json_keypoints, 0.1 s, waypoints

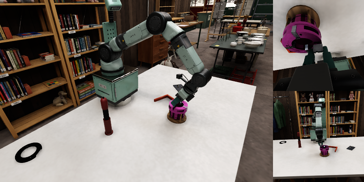R 441 32 139, -53 5 -85, -9 -100 0, 25. Camera 724 -660 628, -55 67 -50, 78 63 -3
{"arm": {"points": [504.1, 26.0, 240.5, 443.0, 54.2, 138.6, 439.0, 9.0, 138.5]}}

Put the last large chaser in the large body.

{"arm": {"points": [504.4, 27.3, 234.3, 441.9, 41.9, 132.4, 440.5, 21.6, 132.4]}}
